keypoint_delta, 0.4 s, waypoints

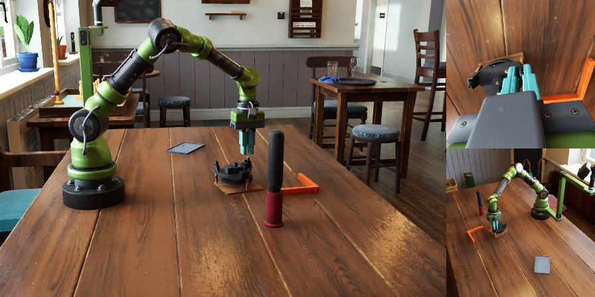R 75 392 1448, 0 100 0, 96 0 29, 12. Camera 489, 0 26 97, 100 0 0

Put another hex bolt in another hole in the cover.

R500508501501501499501501499
